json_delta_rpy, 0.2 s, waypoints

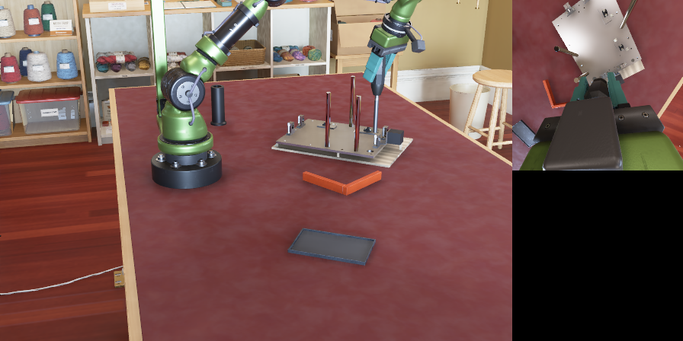R 482 23 215, -20 32 -92, 86 52 -1, 37. Camera -162 -1522 617, 20 91 -37, 98 -22 -1

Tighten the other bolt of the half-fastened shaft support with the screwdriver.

{"arm": {"position": {"x": -0.7, "y": -0.5, "z": 0.5}, "rotation": {"roll": -0.1, "pitch": -0.2, "yaw": -0.3}, "grip": 0.22}}
